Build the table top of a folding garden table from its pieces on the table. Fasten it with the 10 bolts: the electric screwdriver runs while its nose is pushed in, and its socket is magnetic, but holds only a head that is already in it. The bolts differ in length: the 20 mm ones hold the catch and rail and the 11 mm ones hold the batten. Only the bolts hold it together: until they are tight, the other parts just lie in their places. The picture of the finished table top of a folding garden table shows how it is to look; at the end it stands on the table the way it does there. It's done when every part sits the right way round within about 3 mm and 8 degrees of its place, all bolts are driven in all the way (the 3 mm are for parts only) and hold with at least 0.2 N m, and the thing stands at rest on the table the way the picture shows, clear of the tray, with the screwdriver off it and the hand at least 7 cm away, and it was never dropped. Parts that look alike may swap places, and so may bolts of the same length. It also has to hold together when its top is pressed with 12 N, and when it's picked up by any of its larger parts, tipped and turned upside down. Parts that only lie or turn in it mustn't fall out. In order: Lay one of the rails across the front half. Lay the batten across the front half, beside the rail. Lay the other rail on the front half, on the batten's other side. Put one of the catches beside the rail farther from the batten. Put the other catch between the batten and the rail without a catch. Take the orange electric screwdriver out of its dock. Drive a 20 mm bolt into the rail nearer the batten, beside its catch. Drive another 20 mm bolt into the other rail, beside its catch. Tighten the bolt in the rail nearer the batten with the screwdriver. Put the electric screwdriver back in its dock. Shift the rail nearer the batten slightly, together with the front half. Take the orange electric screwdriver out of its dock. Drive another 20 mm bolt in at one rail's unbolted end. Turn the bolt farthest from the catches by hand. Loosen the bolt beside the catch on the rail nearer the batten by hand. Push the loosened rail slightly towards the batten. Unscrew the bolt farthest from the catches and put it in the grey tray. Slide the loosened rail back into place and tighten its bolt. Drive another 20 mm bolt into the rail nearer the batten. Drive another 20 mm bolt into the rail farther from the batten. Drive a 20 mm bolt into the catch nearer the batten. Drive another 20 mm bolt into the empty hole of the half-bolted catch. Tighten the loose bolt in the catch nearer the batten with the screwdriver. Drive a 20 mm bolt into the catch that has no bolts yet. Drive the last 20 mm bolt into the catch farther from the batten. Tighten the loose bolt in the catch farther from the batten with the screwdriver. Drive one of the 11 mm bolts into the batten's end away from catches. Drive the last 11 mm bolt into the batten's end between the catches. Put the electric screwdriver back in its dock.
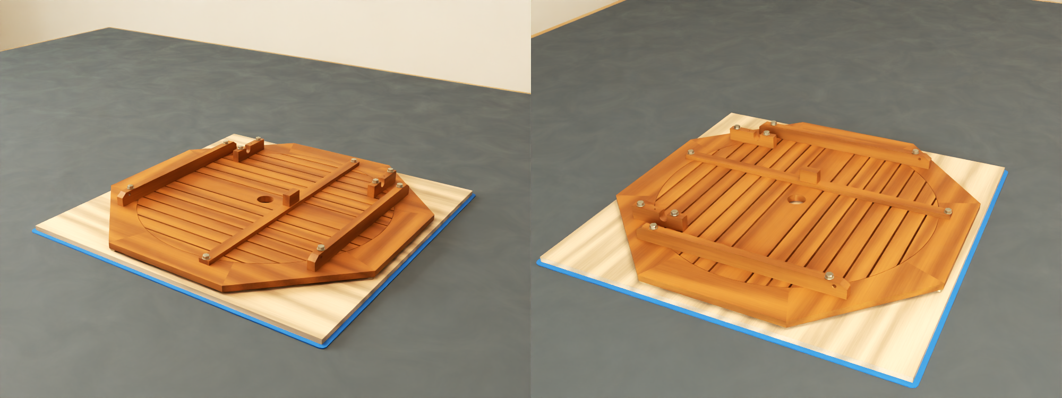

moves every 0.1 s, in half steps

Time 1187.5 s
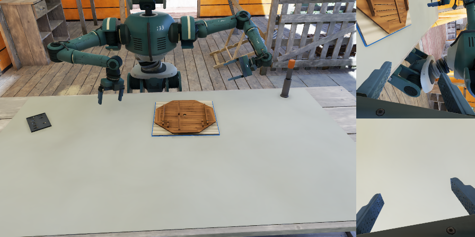C535 R407685560474597495575523562107e349622578 L568660597407536505469414540075e592605655

R436506489490560502500 L586490544490460496500
R438504489490558502500 L584490542490460494500
R440500489490558504500 L588488542486460489500
R440502489490558504500 L590492542487460485500
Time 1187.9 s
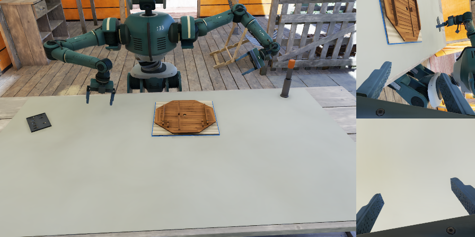C535 R393686558472596500594528521107e341622586 L587658607413541473452420536075e587598666

R440502489490558504500 L590494542487462479500
R440502489490560504500e476492533 L590494540485464477500
R440502489488560503500 L594494541485464473500
R441500487488558503500 L600494539485464469500
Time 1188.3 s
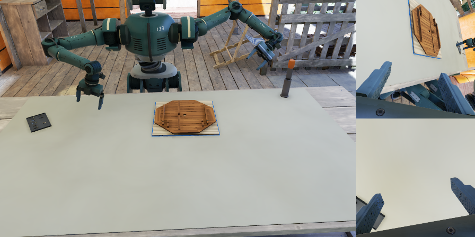C535 R381686555471596505592529475107e335621594 L608656616433551446429435527075e582596674

R440500489490558506500 L602496537486466465500
R442502491490558506500 L603498533488470461500
R440502491488558505500 L603500531488472459500
R438502491488558505500 L603500527488472457500
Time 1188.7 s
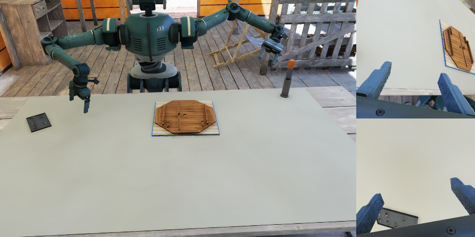C535 R367687553471595510571528435107e332621601 L631656624463559428409460514075e580599680

R438504491490558506500 L605502523490474455500
R438504489490558508500 L605502519492476454500
R440504489490558508500 L592506508494480458500
R442502489490558508500 L570510495496484466500
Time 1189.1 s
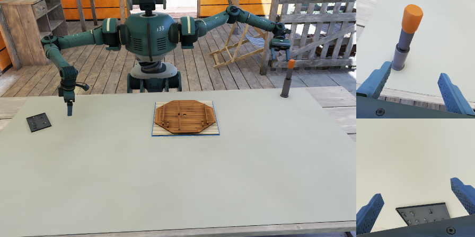C535 R354687550472595515534525409107e330621605 L651656628496561421400492499075e580603681

R440502489490560508500 L543512480497490478500
R438502491490560510500 L521512473
R438502491490560510500 L507510476500500496500
R440504491490562510500 L503508484
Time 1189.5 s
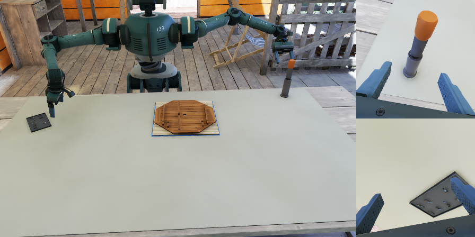C535 R340688548474594520488518402107e329622607 L656658623502561421400499496075e581606680

R440504491490562510500e500494498
R438504489492560510500
R439502487491560512500
R440502489491562512500
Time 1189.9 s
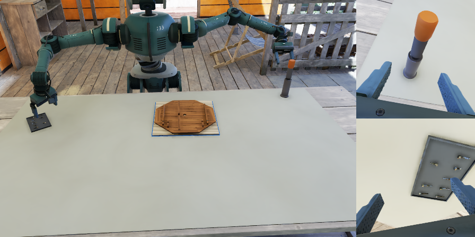C535 R327689546478594526443509418107e330621606 L656658623502561421400499496075e582606680

R444500489491558512500
R450500492494550510500
R462500492496538508500
R474500493496524506500
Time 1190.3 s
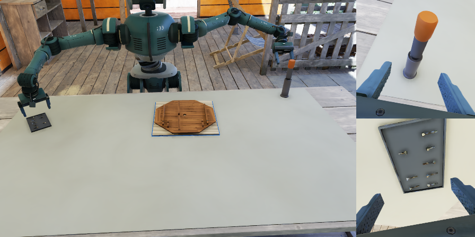C535 R317689544481594529420502440107e331622603 L656658623502561421400499496075e582606679

R488500495498512504500 L500500500
hold
hold
hold
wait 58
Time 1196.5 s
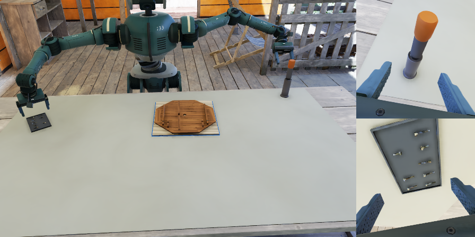C535 R316689544481594529417500445107e331622602 L656658623502561421400499496075e582606679

L500500498500500500477
L500506492
L499514486
L499524474
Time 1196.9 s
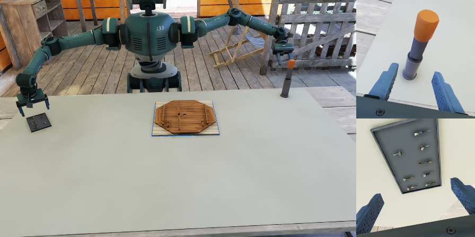C535 R316689544481594529417500445107e331622602 L656660621502561421400499496052e582606679

L500534464502498500500
L500538456
L500536454
L500526454
